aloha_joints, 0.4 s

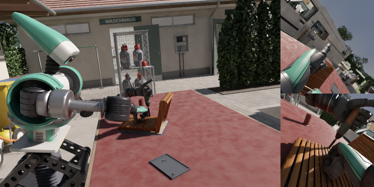R joints 90 8 -103 94 23 -46 79, 490 214 39, 18 27 -95, 73 60 31, 0, tips 18 36 106, 18 58 108, 6 44 74, -10 40 66, -21 39 59. L joints 19 38 4 101 122 -50 11, 542 203 227, -2 -100 1, -99 1 -17, 0, tips 65 -95 79, 22 -33 67, 5 -38 74, -11 -35 73, -28 -42 74. Torso joints 182. Base. Camera 361 -936 481, 11 97 -22, 99 -14 -9
[0.329, 0.660, 0.075, 1.770, 2.131, -0.880, 0.199, 0.00, 0.065, -0.095, 0.079, 0.022, -0.033, 0.067, 0.005, -0.038, 0.074, -0.011, -0.035, 0.073, -0.028, -0.042, 0.074, 1.577, 0.132, -1.792, 1.641, 0.410, -0.794, 1.382, 0.00, 0.018, 0.036, 0.106, 0.018, 0.058, 0.108, 0.006, 0.044, 0.074, -0.010, 0.040, 0.066, -0.021, 0.039, 0.059, 0.182, 0.000, 0.000, 0.000]

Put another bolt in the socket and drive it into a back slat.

[0.331, 0.659, 0.073, 1.766, 2.131, -0.883, 0.198, 0.00, 0.065, -0.096, 0.079, 0.021, -0.036, 0.063, 0.005, -0.039, 0.070, -0.011, -0.036, 0.069, -0.028, -0.042, 0.072, 1.573, 0.131, -1.793, 1.638, 0.407, -0.791, 1.383, 0.00, 0.018, 0.037, 0.106, 0.018, 0.059, 0.108, 0.006, 0.044, 0.074, -0.010, 0.040, 0.066, -0.021, 0.039, 0.059, 0.182, 0.000, 0.000, 0.000]
